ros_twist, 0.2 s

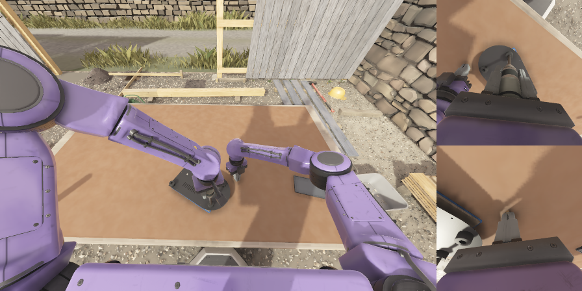R 499 -89 15, -18 -10 -98, 52 -86 -1, 2. L 352 40 174, 0 0 -100, -35 94 0, 34. Base. Camera 126 2 728, 64 1 -77, 2 -100 0

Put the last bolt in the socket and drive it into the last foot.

right_twist: {linear: {x: 0.000, y: 0.000, z: 0.000}, angular: {x: 0.00, y: 0.00, z: 0.00}}
right_gripper: {position: 0.000}
left_twist: {linear: {x: 0.000, y: 0.000, z: 0.000}, angular: {x: 0.00, y: 0.00, z: 0.00}}
left_gripper: {position: 0.010}
cmd_vel: {linear: {x: 0.000, y: 0.000}, angular: {z: 0.00}}
